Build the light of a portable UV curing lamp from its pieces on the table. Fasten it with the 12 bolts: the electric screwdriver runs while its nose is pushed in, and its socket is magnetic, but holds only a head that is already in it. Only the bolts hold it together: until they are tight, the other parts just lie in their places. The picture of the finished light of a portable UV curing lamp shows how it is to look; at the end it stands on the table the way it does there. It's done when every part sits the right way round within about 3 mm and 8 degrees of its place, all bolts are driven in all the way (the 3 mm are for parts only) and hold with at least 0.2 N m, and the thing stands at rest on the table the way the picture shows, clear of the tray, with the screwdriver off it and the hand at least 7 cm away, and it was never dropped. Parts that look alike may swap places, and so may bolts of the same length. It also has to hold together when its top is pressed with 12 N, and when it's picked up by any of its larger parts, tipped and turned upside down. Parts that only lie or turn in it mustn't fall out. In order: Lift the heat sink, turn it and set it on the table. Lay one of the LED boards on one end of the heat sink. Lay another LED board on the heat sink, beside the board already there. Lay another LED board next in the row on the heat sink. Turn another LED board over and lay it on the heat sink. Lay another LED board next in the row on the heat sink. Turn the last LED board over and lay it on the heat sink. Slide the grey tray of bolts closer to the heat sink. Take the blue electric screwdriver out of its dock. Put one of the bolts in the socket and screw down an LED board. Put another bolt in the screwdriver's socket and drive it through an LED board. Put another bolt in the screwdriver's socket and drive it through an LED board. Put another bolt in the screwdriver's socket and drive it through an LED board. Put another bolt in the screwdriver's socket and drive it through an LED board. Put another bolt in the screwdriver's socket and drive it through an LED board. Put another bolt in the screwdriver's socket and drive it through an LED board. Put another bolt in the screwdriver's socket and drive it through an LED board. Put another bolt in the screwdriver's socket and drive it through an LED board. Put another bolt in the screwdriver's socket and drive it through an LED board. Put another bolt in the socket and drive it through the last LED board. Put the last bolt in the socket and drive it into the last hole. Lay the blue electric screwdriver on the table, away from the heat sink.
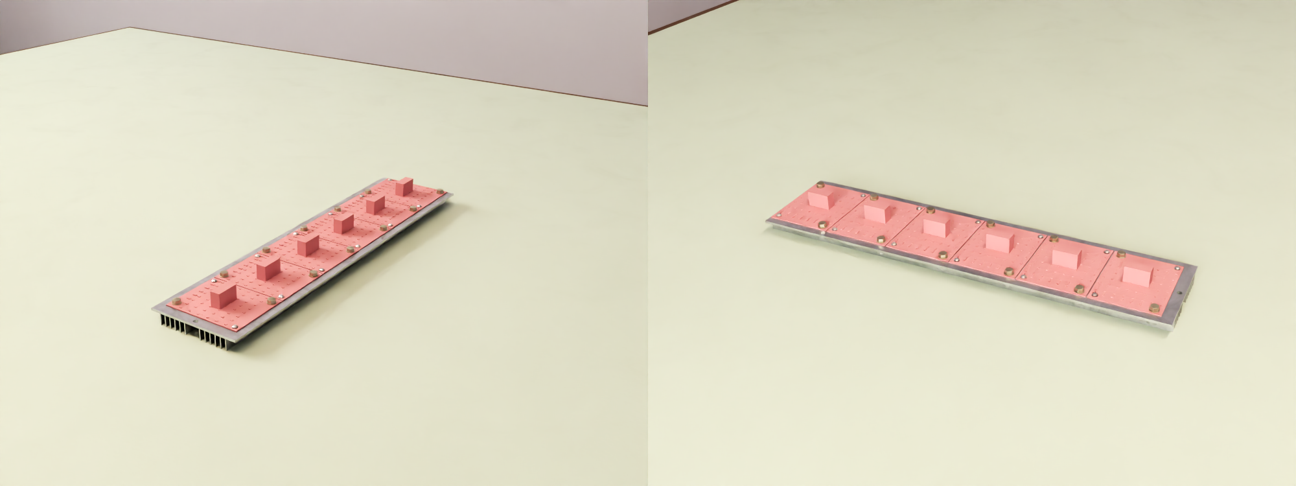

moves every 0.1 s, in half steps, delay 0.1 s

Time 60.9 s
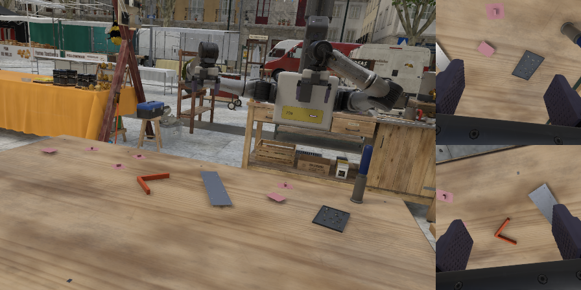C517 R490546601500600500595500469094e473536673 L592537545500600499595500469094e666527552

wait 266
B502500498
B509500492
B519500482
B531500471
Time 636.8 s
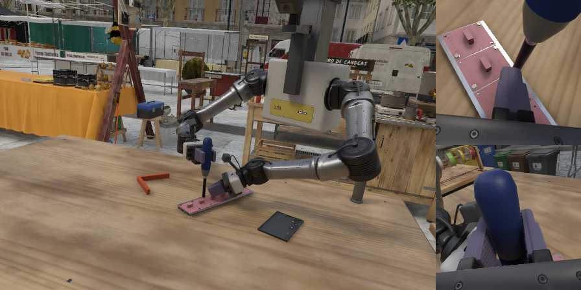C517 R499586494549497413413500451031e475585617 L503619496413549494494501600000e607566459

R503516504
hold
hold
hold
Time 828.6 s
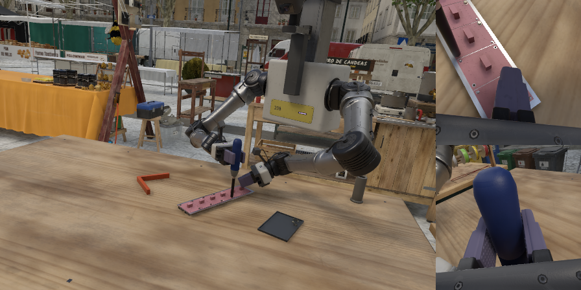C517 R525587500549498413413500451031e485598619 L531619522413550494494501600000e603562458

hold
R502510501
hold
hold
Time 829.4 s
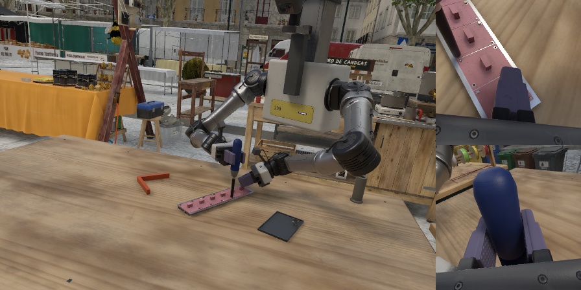C517 R525587500549498413413500451031e485598619 L531619522413550494494501600000e603562458

hold
hold
hold
hold
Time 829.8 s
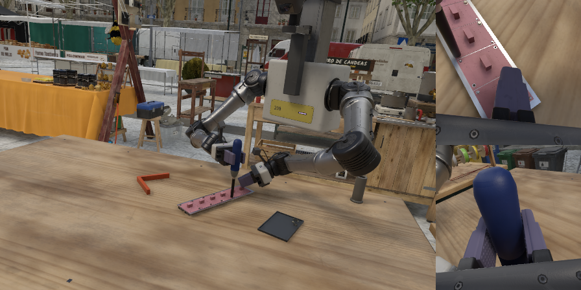C517 R525587500549498413413500451031e485598619 L531619522413550494494501600000e603562458

hold
hold
hold
hold
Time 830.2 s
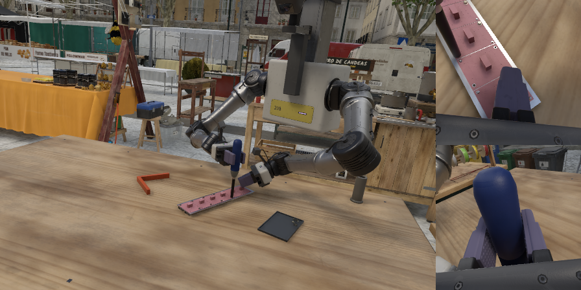C517 R525587500549498413413500451031e485598619 L531619522413550494494501600000e603562458

hold
hold
hold
hold
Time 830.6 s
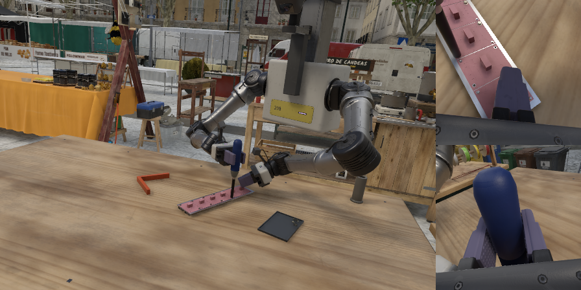C517 R525587500550498413413499450031e485598619 L531619522413550494494501600000e603562458

hold
hold
hold
hold
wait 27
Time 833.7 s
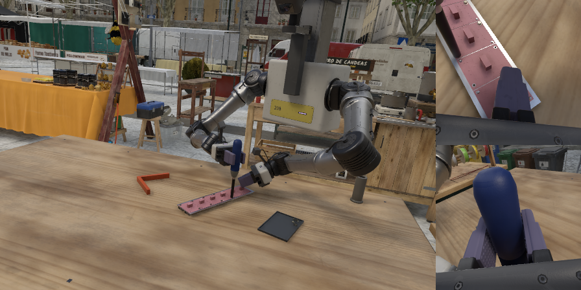C517 R525587500549498413413500451031e485598619 L531619522413550494494501600000e603562458

hold
hold
hold
hold
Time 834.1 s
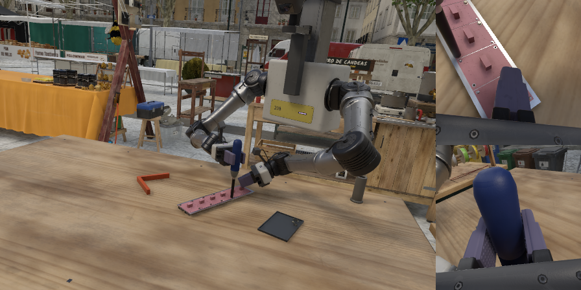C517 R525587500549498413413500451031e485598619 L531619522413550494494501600000e603562458

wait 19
R500498500
R500486500
R500472500
R500456500
R497438501
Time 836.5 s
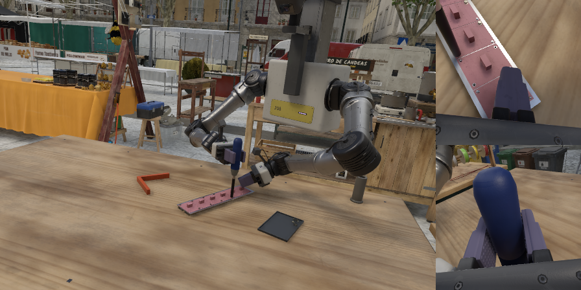C517 R525585500549498413413499451031e483596619 L531619522413550494494501600000e603562458

R500430500 L500504500503498499500
R502438501 L500496500513492496500
R503456499e492490489 L500486500527480492500
R500476500 L500472500548462489500
